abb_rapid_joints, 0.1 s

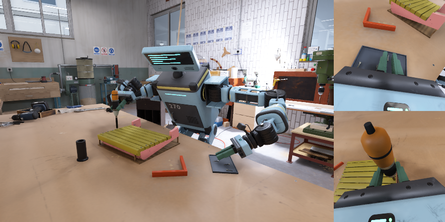R joints 109 33 -60 122 -146 94 63, 597 -114 944, 82 10 -56, 12 -99 0, 35. L joints 110 88 -92 90 -25 52 -91, 512 450 792, 46 -74 -50, -85 -53 -1, 13. Torso joints 266. Base. Camera 1240 719 1153, -78 -59 -22, -60 80 0
T_ROB_R: MoveAbsJ [109.1,33.1,-60.3,122.1,-145.8,94.3,63.4], vmax, fine, tool0;
T_ROB_R: g_MoveTo 34.6;
T_ROB_L: MoveAbsJ [109.6,88.5,-92.0,90.4,-24.6,52.1,-90.8], vmax, fine, tool0;
T_ROB_L: g_MoveTo 13.1;
Set_torso [266.3];
Set_base [0.0,0.0,0.0];

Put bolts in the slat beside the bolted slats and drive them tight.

T_ROB_R: MoveAbsJ [109.2,32.6,-60.5,122.0,-146.0,94.6,63.5], vmax, fine, tool0;
T_ROB_R: g_MoveTo 0.0;
